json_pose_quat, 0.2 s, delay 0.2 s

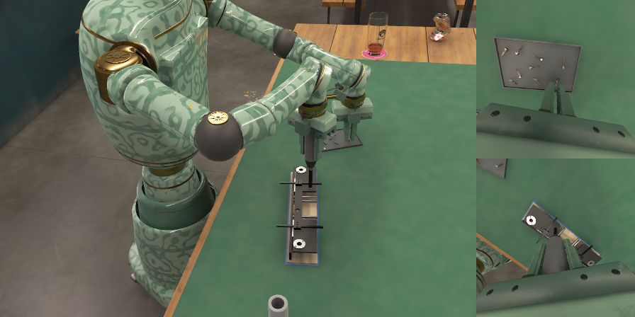R 494 -137 159, 0 -1 -100, 87 -50 0, 33. L 575 125 30, 0 0 -100, 96 29 0, 7. Base. Camera 616 -1026 856, -26 74 -62, 96 27 -9
{"right": {"position": [0.494, -0.137, 0.159], "rotation": [0.004, 0.866, 0.500, -0.003], "gripper": 0.033}, "left": {"position": [0.575, 0.125, 0.030], "rotation": [0.001, 0.596, 0.803, -0.001], "gripper": 0.007}, "base": [0.000, 0.000, 0.000]}

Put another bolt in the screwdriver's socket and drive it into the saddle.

{"right": {"position": [0.495, -0.137, 0.155], "rotation": [0.000, 0.866, 0.500, -0.002], "gripper": 0.001}, "left": {"position": [0.576, 0.124, 0.021], "rotation": [0.001, 0.582, 0.813, -0.001], "gripper": 0.009}}
